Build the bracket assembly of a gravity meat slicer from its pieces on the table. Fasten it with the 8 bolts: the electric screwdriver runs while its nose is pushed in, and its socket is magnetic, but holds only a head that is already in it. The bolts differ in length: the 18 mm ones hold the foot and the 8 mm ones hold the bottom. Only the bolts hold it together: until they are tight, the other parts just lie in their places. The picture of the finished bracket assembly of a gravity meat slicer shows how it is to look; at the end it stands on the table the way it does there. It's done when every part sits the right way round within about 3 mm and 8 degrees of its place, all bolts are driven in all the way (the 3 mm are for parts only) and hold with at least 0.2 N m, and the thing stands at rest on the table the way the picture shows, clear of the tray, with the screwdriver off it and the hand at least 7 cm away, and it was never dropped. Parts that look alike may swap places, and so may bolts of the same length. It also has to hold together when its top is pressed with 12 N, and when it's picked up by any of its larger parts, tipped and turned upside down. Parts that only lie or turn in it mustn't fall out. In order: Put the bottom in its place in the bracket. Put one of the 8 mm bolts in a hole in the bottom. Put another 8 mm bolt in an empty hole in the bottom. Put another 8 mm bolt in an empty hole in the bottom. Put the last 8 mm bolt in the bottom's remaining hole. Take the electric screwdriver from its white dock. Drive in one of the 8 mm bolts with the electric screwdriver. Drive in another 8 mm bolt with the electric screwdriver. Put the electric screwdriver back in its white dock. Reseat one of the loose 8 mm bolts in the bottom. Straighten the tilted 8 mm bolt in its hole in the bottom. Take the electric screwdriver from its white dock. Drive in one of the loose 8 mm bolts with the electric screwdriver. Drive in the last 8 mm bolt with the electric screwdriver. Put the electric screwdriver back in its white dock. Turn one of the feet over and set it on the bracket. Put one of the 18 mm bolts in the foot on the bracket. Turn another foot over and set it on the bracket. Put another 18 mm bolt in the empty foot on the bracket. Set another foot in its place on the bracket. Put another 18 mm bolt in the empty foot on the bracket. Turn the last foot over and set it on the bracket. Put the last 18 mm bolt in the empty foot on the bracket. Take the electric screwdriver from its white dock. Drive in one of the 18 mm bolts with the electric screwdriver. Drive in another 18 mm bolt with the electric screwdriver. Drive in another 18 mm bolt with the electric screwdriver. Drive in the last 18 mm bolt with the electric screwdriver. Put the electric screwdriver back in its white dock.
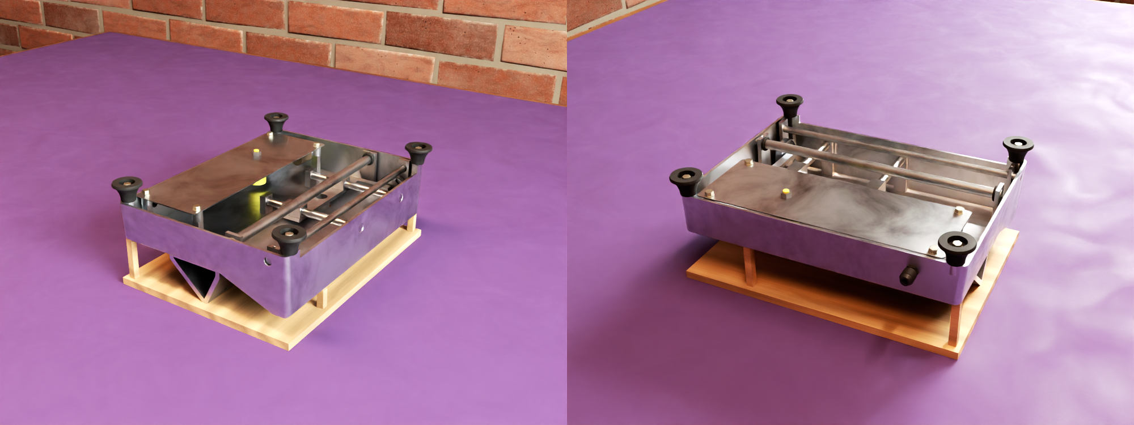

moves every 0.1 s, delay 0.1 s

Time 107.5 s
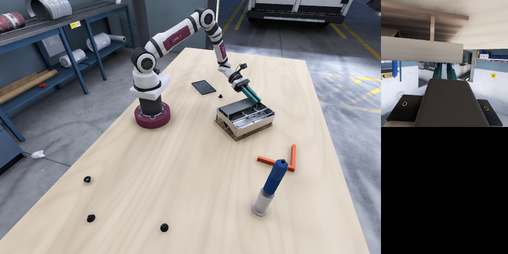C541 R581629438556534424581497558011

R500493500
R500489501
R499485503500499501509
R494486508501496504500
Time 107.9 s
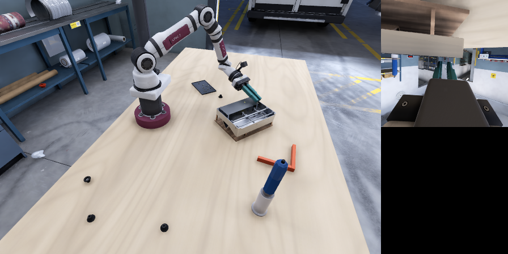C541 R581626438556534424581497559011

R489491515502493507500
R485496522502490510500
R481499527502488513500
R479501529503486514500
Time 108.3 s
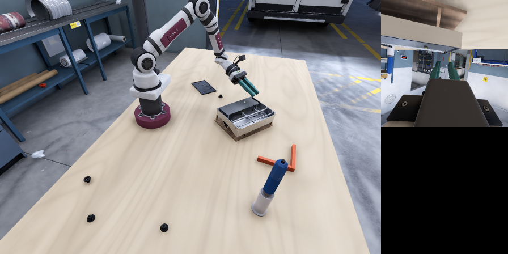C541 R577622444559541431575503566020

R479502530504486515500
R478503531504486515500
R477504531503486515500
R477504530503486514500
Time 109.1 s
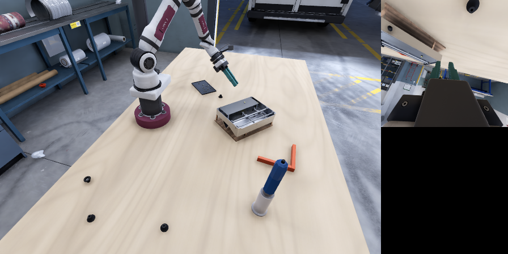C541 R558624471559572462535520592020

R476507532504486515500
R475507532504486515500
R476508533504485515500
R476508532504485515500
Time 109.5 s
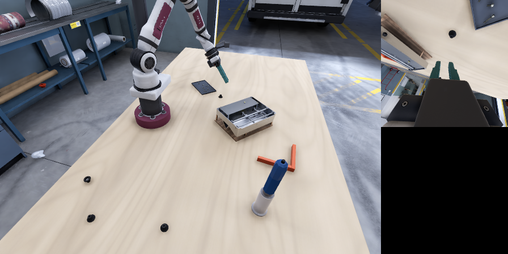C541 R549626482550583475515520597020

R476508531504486515500
R476509531504486515500
R476511532504485515500
R476512531504485515500
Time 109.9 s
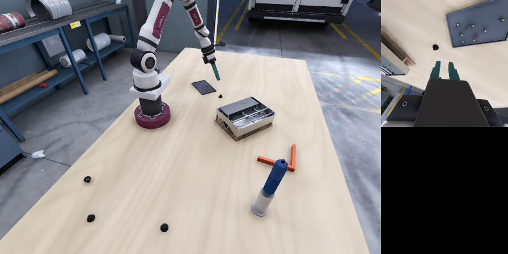C541 R538630497534593489488516598020

R475511530504485515500
R475512529504486515500
R476513529504487514500
R480518523504489511500
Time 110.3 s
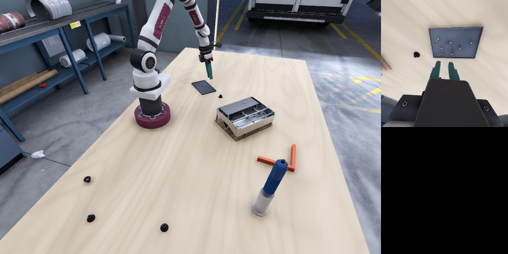C541 R528635509516599498466507594020

R486522515503493508500
R492521508502496505500
R496516503
R498511501
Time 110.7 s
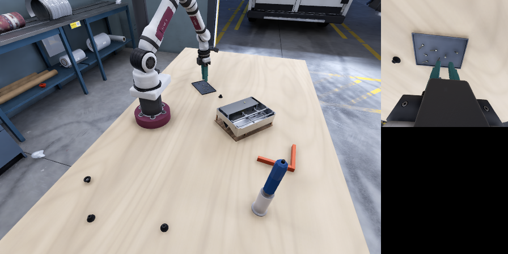C541 R523642514507600502458501591020

R499508501
R500506501
R501504500
R500503500
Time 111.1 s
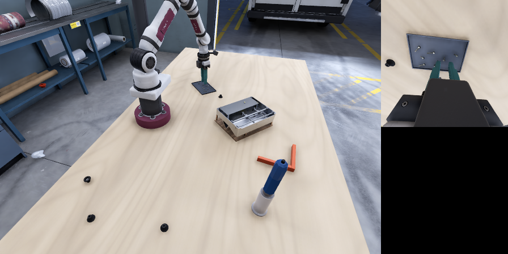C541 R522646515506600502457500590020

R500502500
R500502499
hold
hold
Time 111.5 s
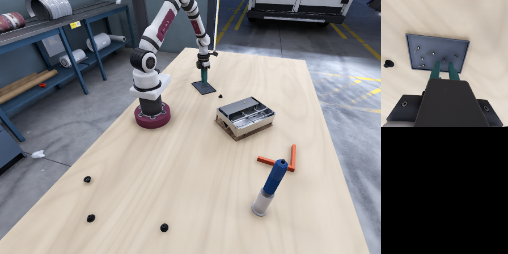C541 R522647515506600503457500590020

R501500500
hold
hold
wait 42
R500501500499501502500
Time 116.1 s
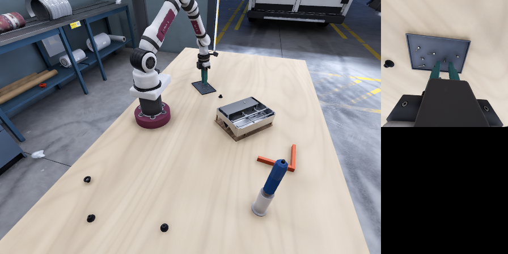C541 R523647514506600503457500590020

R500502499498503503500
R500502499498504504500
R500501499498504504500
R499501500499502503500
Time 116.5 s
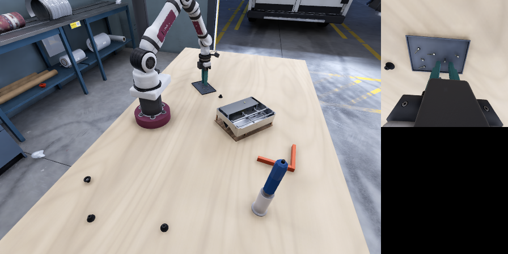C541 R522648514501600499461501592020

R500500500
hold
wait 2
R500500500500500500494
hold
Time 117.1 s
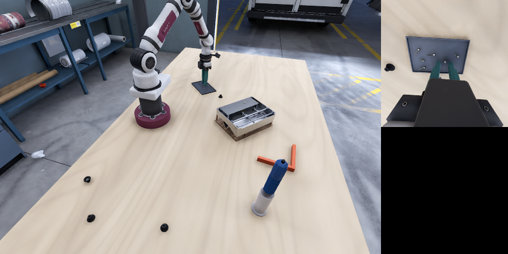C541 R522648514500600499462501592020

hold
R500500500500500500496
hold
hold
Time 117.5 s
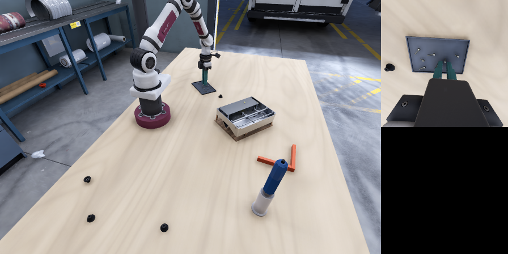C541 R523648514500600499462501592010

hold
R500501500
hold
R500501500
R500501500
R500502500
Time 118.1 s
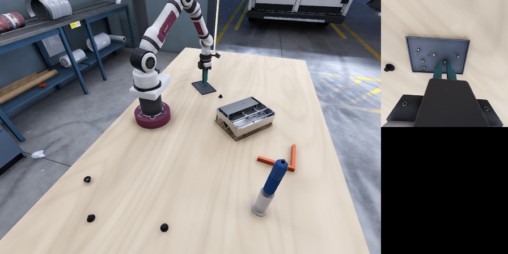C541 R522648514500600499462501592010

hold
R500501500
R500501500
hold
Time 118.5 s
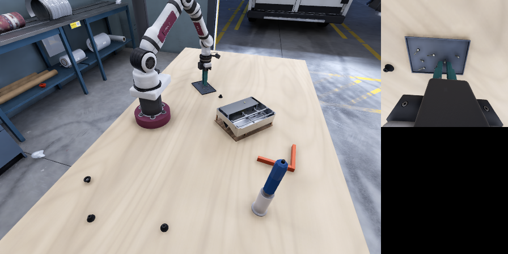C541 R522649514500600499462501592010

R500501500
hold
hold
hold
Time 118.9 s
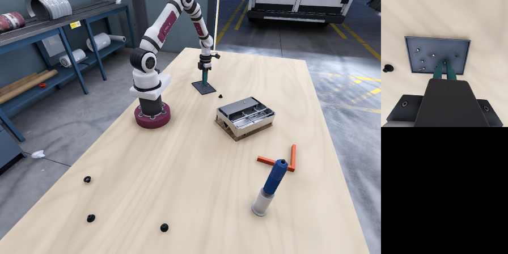C541 R522649514500600499462501592010

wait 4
R500501501
hold
hold
R501501500
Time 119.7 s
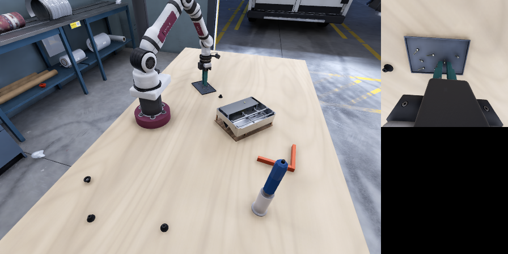C541 R522649514500600499462501592010

hold
hold
R500500500
hold
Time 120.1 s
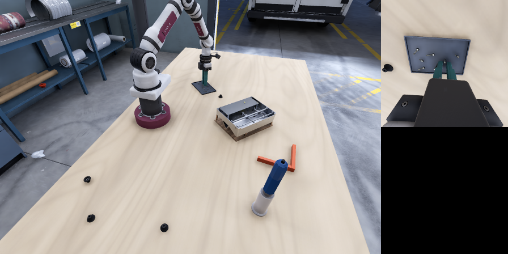C541 R523649514500600499462501592010

hold
R500501500
hold
hold
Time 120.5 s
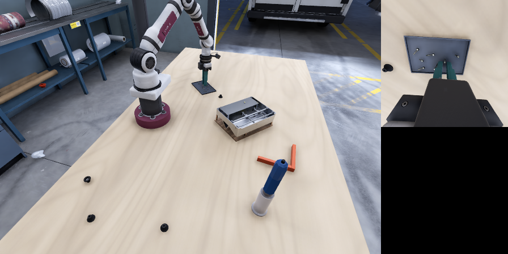C541 R523649514500600499462501592010

hold
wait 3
R500501500
hold
R500501500
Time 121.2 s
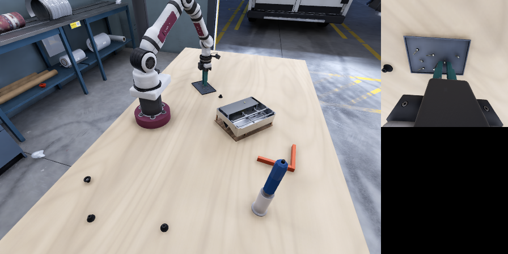C541 R523650514500600499462501592010

hold
R500501500
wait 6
R500501500500500500497
hold
R500501500500500500497
hold
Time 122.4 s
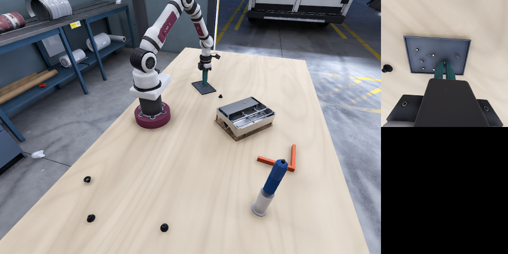C541 R523650514500600499462501592006

hold
R500499500
R500495500
R500492500
R500492500
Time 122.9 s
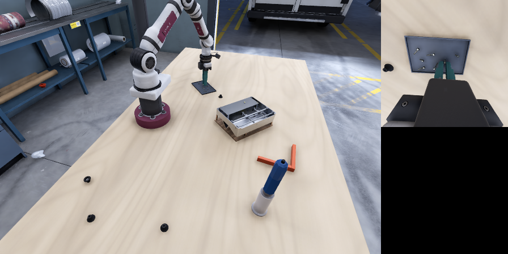C541 R523648514500600499462501592006

R500491500
R500491500
R500494500
R500497500
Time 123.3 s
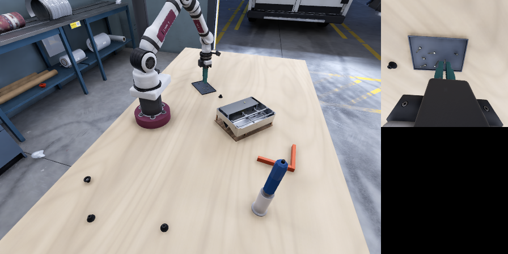C541 R523645514500600499462501592006

hold
hold
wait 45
R500496499
R500485497499501499500
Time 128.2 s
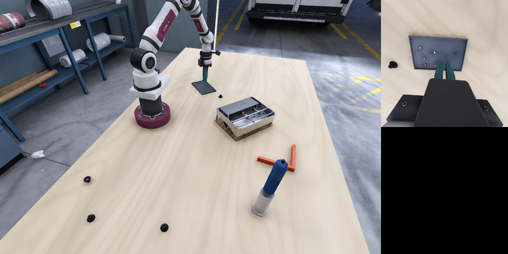C541 R523644514500600499462501592006

R502479492498504497500
R504484484497507493500
R506491477496510490500
R506495473494513488500
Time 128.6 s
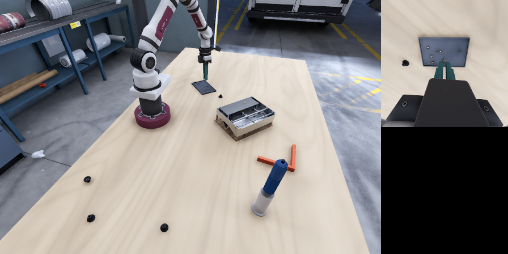C541 R524638510507600497469505595006

R507495470493514487500
R507494470493514486500
R507493470493514486500
R507493469493514486500
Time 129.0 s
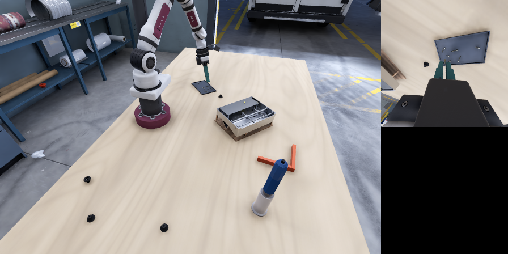C541 R527635497523596486490517598006

R507493469493514486500
R506492470493514486500
R506492470493514486500
R508492470493514486500
